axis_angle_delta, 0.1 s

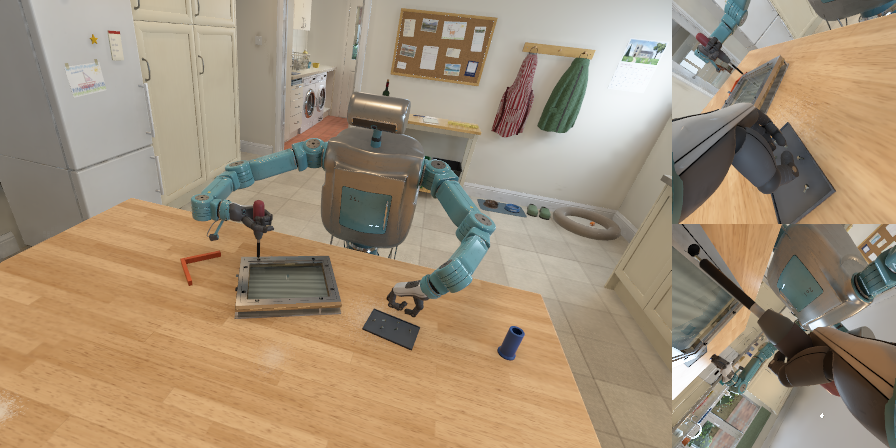R 559 -225 966, 41 91 -2, -91 41 0, 0, tips 36 62 103, 20 35 71, 6 34 70. L 606 210 804, 1 0 -100, 24 97 0, 4, tips 17 -33 106, 18 -60 108, 7 -44 74. Base. Camera 1406 153 1501, -86 -18 -48, -26 96 10

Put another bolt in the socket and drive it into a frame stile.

right position: 0.0 0.0 0.1; rotation: -0.98 0.19 -0.04 0.4; thumb: -0.1 0.3 -0.1; index: 0.2 1.1 -1.6; middle: 0.0 1.0 -1.2
left position: 0.0 0.3 -1.2; rotation: 0.35 0.85 0.39 0.7; gripper: 0.4; thumb: 0.0 -0.1 0.0; index: 0.0 0.0 0.0; middle: 0.0 0.1 -0.1
